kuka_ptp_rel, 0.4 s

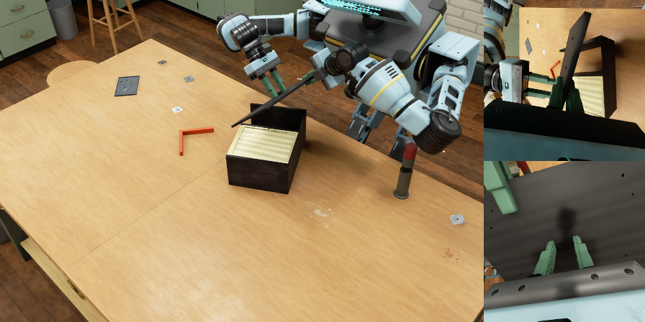R joints 118 52 -65 113 -63 73 -28, 459 -116 297, 0 68 -73, 100 2 2, 32. L joints 119 27 -61 117 -79 68 -87, 396 -48 338, 0 -73 -68, -1 68 -73, 7. Torso joints 362. Base. Camera 1458 784 1210, -50 -55 -67, -70 71 -6

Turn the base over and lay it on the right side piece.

R: PTP_REL {A1 -0.12, A2 -0.19, A3 -0.03, A4 -0.32, A5 0.28, A6 0.10, A7 -0.01}
R: GRIP(0.0)
L: GRIP(0.2)
